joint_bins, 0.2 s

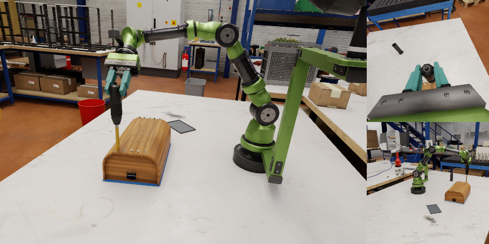R joints -13 29 -4 71 25 97 54, 461 257 310, -8 79 -61, 100 10 0, 31. Camera 163 890 493, 14 -92 -37, -98 -18 7

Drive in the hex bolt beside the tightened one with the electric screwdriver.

128 128 128 128 128 128 128 0
